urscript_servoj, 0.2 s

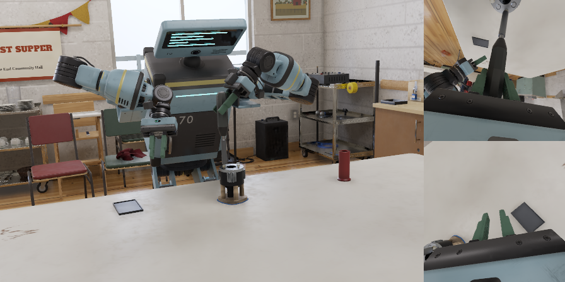R joints 149 44 -120 130 -119 81 114, 511 -235 937, 58 -24 -78, -40 -91 -2, 23. L joints 118 22 -65 87 -77 72 -22, 552 -36 1067, 4 -71 -70, 100 6 0, 32. Torso joints 360. Base. Camera 1865 -479 1247, -94 29 -20, 31 95 -5
servoj([2.5962, 0.7697, -2.1011, 2.2751, -2.0779, 1.4206, 1.9821]) # right
rq_move(201) # right
servoj([2.0591, 0.3829, -1.1333, 1.5140, -1.3368, 1.2544, -0.3899]) # left
rq_move(181) # left
set_torso([0.360])
set_base([0.000, 0.000, 0.0000])

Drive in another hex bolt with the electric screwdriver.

servoj([2.0535, 0.3813, -1.1377, 1.5154, -1.3420, 1.2511, -0.3904]) # left
rq_move(255) # left
